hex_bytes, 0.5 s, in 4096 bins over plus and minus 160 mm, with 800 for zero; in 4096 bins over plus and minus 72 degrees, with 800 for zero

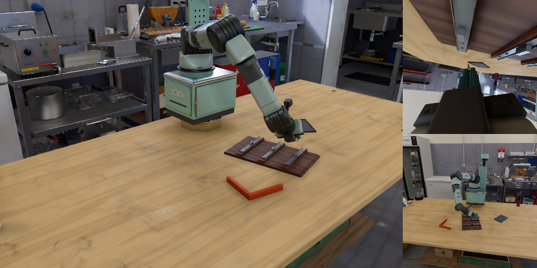R 361 569 1311, 49 55 68, -87 33 36, 5. Camera 647, 0 40 92, 100 0 0

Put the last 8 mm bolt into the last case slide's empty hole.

A7B7F947C982681A5CF41
